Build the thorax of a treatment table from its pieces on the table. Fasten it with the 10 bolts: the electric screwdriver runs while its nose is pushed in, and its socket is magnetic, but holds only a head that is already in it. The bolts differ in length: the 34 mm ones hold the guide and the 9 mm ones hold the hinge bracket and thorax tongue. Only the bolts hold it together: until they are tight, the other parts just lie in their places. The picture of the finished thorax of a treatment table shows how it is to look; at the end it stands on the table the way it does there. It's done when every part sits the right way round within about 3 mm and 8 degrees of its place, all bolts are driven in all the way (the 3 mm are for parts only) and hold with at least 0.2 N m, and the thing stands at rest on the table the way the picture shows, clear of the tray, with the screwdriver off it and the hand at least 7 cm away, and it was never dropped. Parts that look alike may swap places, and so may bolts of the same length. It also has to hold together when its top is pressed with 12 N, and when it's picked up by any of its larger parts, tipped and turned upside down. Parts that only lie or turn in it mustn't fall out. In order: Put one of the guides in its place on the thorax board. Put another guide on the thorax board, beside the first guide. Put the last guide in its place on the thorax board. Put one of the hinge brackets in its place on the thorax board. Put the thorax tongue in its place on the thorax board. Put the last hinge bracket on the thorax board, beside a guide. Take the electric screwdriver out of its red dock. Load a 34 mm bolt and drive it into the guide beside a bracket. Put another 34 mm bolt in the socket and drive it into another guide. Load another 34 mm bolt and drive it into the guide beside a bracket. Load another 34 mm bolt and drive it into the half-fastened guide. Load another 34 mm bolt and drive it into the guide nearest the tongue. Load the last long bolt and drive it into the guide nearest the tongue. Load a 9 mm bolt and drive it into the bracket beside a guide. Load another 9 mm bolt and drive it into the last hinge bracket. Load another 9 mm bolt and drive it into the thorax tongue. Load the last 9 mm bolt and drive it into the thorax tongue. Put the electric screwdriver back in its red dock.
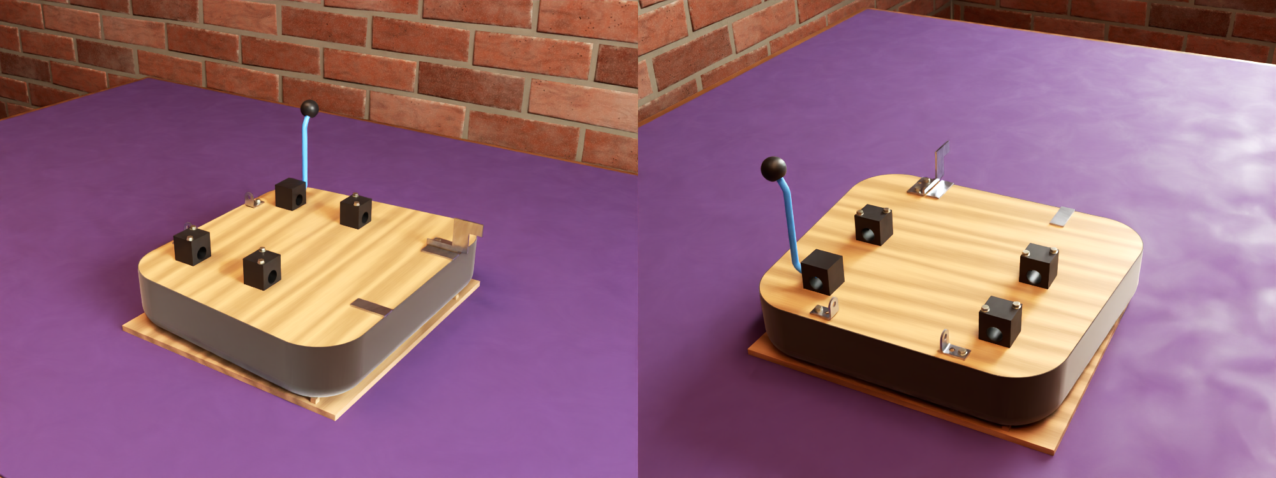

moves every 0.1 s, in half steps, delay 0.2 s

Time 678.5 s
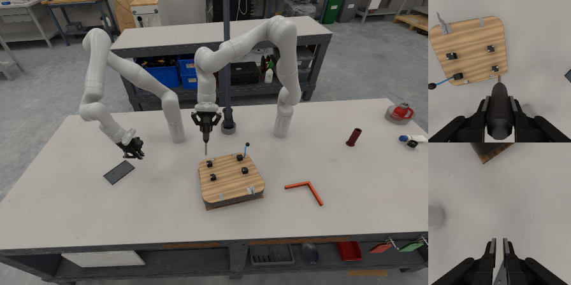C545 R392698430528596508470517406011e367577488 L483659433494600498400494497031e559568467

R420546536507520533500 L504524504
R420546538507520533500 L500510502
R416544540505520535500
R420540538503518532500e512496477
R426536533501516530500
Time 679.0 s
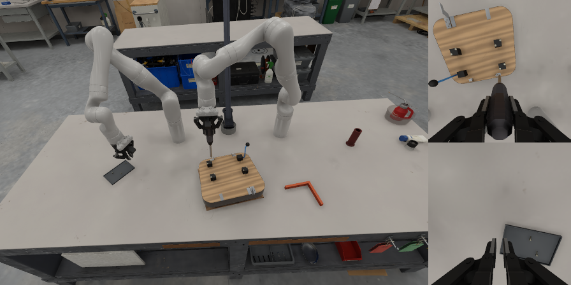C545 R370711441502599513449512415011e373573484 L485666435499600499400499497031e556569468

R441534524500514524500
R458532516500510518500
R477528508
R492522503
R500512500500500502500
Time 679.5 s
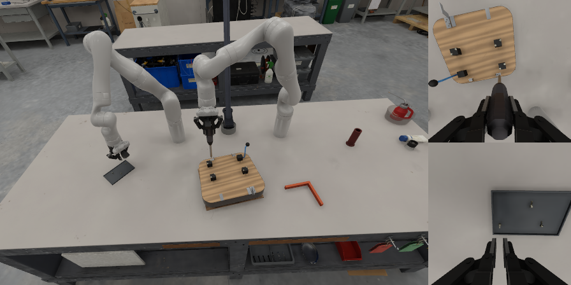C545 R354720448484598515437501422011e374574477 L485666435499600499400499497031e556569468

hold
hold
R500500500
hold
hold
hold
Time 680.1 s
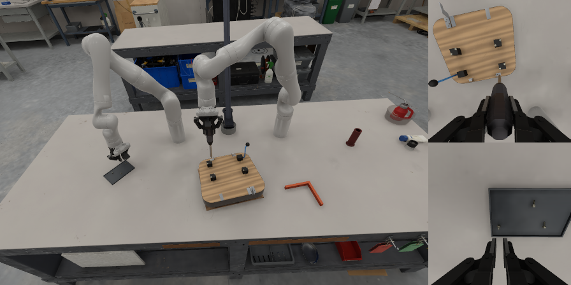C545 R354722448483597515437501422011e373575474 L485666435499600499400499497031e556569468

hold
hold
hold
hold
hold
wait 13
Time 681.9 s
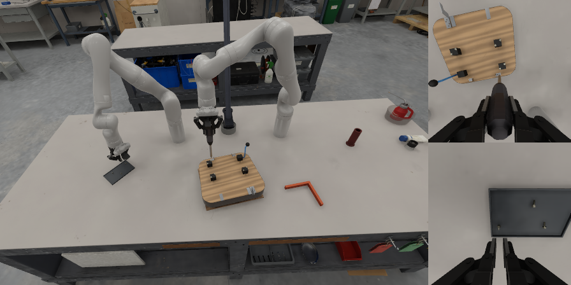C545 R354722448483597515437501422011e373575474 L485666435499600499400499497031e556569468

hold
hold
hold
hold
hold
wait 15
